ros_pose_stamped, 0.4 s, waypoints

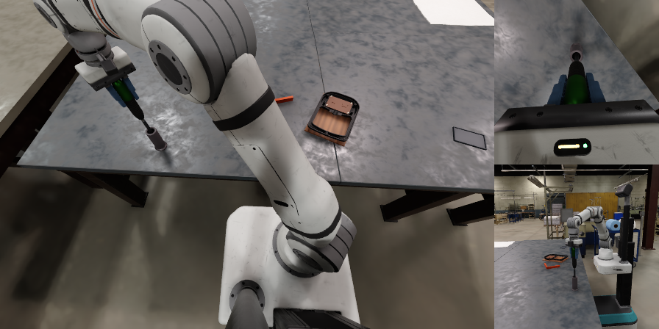R 413 514 248, 0 0 -100, -76 66 0, 31. Base. Camera -11 153 658, 48 2 -88, 4 -100 0
pose: {position: {x: 0.4131, y: 0.5145, z: 0.2476}, orientation: {x: 0.415, y: -0.910, z: 0.002, w: 0.002}}
gripper: {position: 0.0306}
base: {forward: 0.0000, left: 0.0000, turn_left: 0.000}

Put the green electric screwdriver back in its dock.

pose: {position: {x: 0.4134, y: 0.5145, z: 0.2130}, orientation: {x: 0.415, y: -0.910, z: 0.001, w: 0.001}}
gripper: {position: 0.0004}
